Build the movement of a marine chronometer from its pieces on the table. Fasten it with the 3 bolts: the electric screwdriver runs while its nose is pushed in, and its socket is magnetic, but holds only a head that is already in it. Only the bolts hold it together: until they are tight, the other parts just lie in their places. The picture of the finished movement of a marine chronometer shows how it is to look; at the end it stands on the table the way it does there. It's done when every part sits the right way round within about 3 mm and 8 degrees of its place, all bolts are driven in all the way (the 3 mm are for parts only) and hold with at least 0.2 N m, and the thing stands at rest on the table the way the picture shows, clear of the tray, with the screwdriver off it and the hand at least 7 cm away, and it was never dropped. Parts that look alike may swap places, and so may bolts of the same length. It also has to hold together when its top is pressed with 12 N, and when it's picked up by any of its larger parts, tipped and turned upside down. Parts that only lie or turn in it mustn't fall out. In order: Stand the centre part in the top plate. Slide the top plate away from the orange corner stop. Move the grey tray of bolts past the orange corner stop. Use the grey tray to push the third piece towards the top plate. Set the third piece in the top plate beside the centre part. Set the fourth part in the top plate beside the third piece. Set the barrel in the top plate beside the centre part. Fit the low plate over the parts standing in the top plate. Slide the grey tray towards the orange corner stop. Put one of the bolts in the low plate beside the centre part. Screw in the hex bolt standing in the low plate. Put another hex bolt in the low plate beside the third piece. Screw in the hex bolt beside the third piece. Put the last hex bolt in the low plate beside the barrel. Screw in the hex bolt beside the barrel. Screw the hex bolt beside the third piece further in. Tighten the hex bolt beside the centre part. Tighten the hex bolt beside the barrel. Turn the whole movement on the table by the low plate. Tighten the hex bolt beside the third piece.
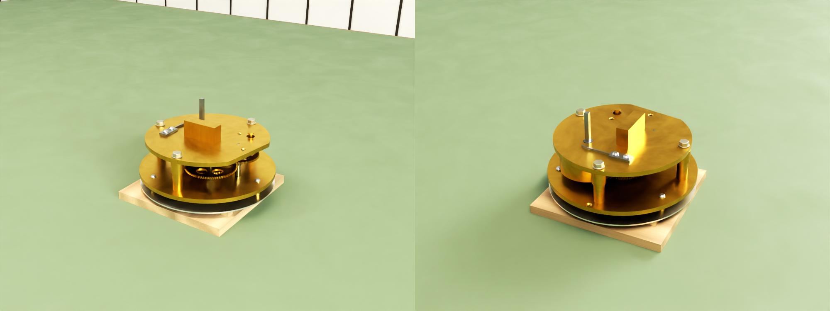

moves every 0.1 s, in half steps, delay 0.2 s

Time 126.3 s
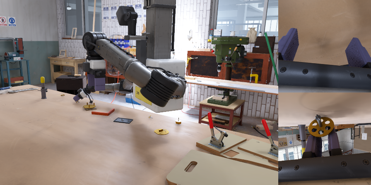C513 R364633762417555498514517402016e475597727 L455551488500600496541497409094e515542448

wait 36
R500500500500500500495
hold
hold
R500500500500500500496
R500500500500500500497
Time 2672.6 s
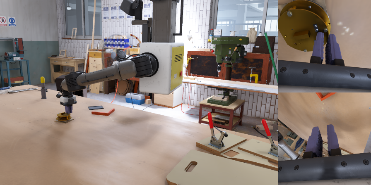C513 R454575728485579440556557560014e542563753 L384628649503600501571497570009e413561577

hold
hold
hold
hold
hold
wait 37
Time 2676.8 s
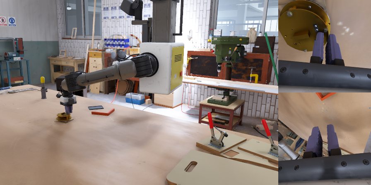C513 R454575728485579440556557560014e542563753 L384628649503600501571497570009e413561577

hold
hold
hold
hold
hold
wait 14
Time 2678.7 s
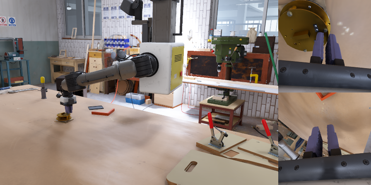C513 R454575728485579440556557560014e542563753 L384628649503600501571497570009e413561577

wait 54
L500488500
L497474499500500500507
L494464494500498500500
L491464485500494500500
L478470464500488500500
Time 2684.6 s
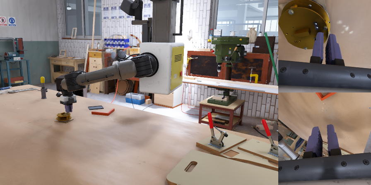C513 R454575728485579440556557560014e542563753 L384626649503600501571497570009e413560576

L465486442500480500500
L456494424500476500500e489488443
L454492416500472500500
L451490415498472501500
L451492415500472500500
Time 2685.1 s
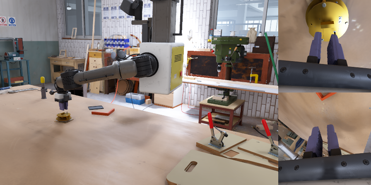C513 R454575728485579440556557560014e542563753 L378620638503600502561497579016e410556566

L451494415500470500500
L452494412500470500500
L450492413499472498500e501488455
L447492413499472498500
L447490415498472501500
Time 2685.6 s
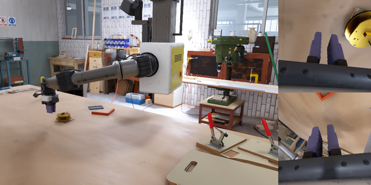C513 R454575728485579440556557560014e542563753 L366618618502600502540497592016e410555550

L451492419500472500500
L461496432500476500500
L472498449500484500500
L482498471498490501500
hold
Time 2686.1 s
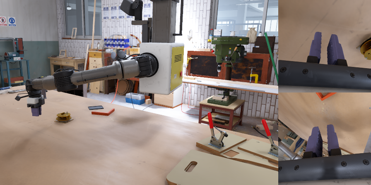C513 R454575728485579440556557560014e542563753 L351615595502600503514497599016e410553542

hold
hold
hold
hold
hold
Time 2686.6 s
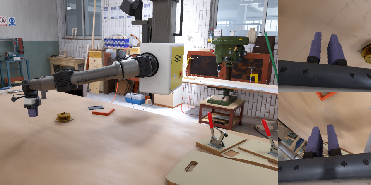C513 R454575728485579440556557560014e542563753 L349615591502600502509498600016e411553541

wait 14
B500499499
B498493490
B495481474
B493468456
B492459445
B493458444
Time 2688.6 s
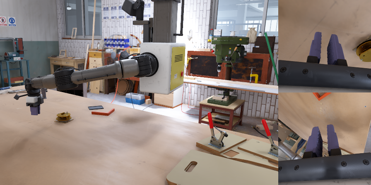C513 R459575731483578440558557558014e549563756 L350614598501600502513498599016e411553548

B496464453
B498477469
hold
hold
hold
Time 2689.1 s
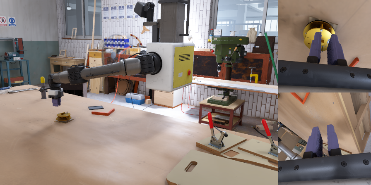C513 R496575761472579445568557547014e586563766 L365615650502600502530498595016e414553586

hold
hold
hold
hold
hold
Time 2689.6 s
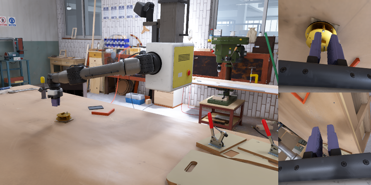C513 R495575760473579445568557547014e586563766 L364615648502600502530498595016e413553586

hold
hold
hold
hold
hold
